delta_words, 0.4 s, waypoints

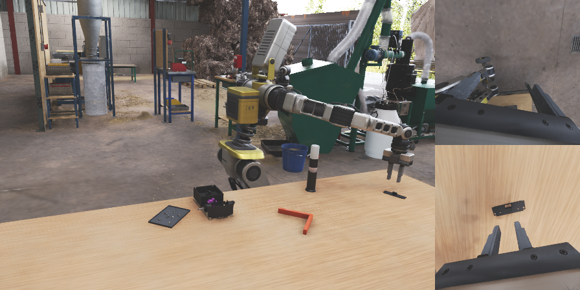R 786 559 1482, -1 100 0, 69 1 -73, 30. L 411 381 2245, -1 100 -1, 100 1 4, 110. Base. Camera 643, 1 28 96, 100 -3 0

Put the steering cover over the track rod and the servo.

R left 1 up 1 near 1 ccw 1 L left 1 up 1 ccw 1 B522500500
